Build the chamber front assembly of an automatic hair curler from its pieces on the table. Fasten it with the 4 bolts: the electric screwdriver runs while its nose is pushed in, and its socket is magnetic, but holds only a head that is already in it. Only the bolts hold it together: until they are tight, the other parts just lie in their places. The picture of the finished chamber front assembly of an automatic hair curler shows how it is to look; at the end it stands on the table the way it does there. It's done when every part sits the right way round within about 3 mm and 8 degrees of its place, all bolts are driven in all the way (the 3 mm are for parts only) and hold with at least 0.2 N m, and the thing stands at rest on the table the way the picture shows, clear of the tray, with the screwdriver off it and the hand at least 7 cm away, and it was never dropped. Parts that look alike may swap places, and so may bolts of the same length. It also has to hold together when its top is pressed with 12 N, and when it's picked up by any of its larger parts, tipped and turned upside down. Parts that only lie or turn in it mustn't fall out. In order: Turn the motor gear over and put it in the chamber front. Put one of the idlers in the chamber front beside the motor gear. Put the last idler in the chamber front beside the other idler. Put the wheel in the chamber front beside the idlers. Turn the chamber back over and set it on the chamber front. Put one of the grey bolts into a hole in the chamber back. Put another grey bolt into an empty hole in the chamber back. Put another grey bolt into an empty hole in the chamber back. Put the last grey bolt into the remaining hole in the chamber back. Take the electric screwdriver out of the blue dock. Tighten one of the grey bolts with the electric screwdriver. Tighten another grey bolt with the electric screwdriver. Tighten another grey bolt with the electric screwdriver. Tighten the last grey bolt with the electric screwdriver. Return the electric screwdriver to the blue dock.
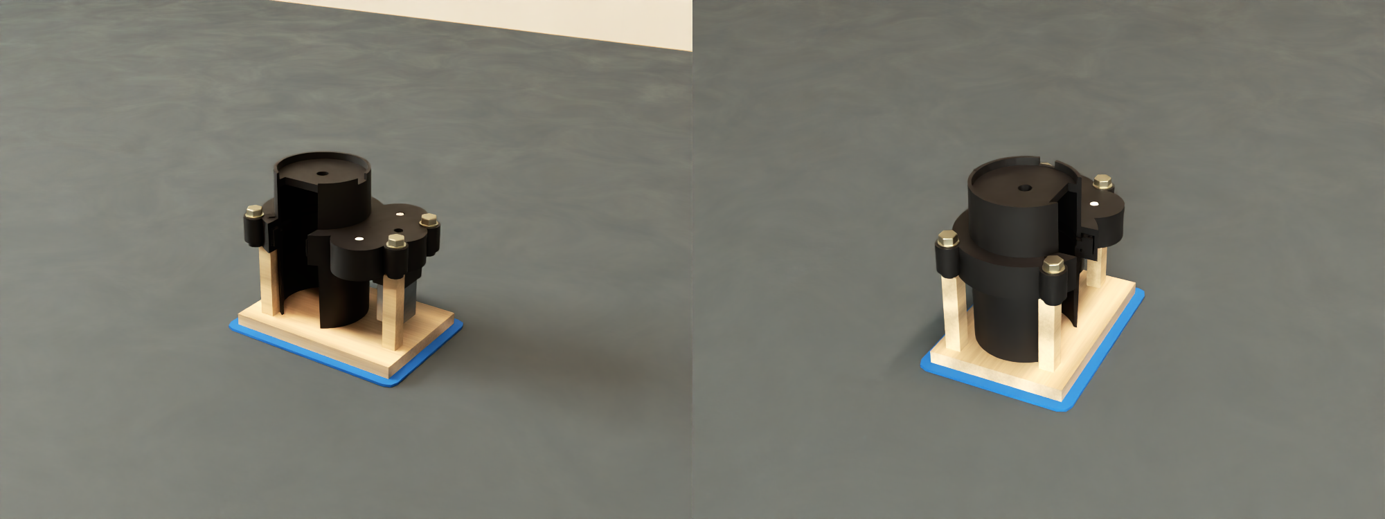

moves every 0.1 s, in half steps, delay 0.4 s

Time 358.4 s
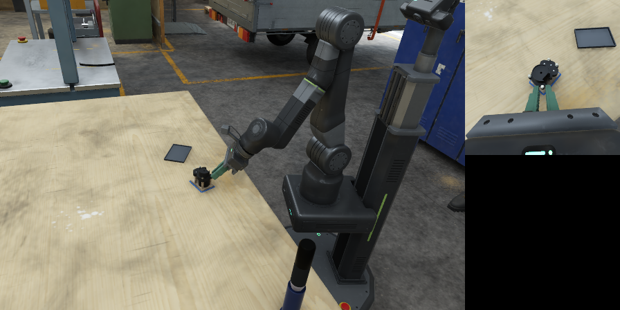C533 R493670481438578508512500599012e579550499

R512418471500500496540
R522434448500498489540
R532456424498496486540
R536472412498496486519
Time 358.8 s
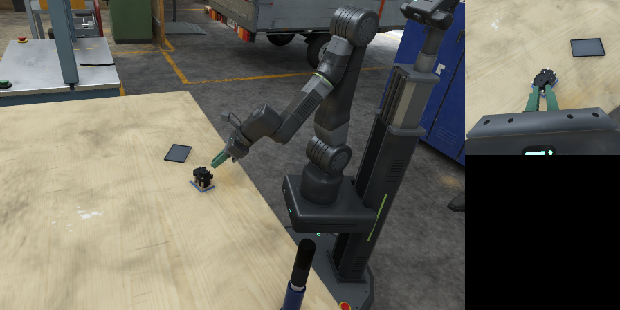C533 R493655481438578507512500599012e593549505

R537478410498498486500
R537480410498498486500
R536480408500496483500
R537482410500496483500
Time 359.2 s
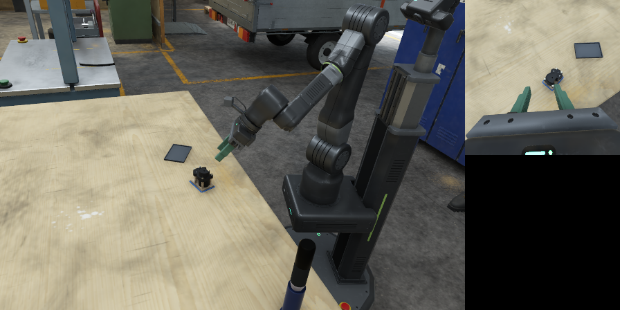C533 R499642468445583505509500600056e597549509

R538482411498496486500
R538480411498496486500
R537478410498498484500
R535476410498498484500
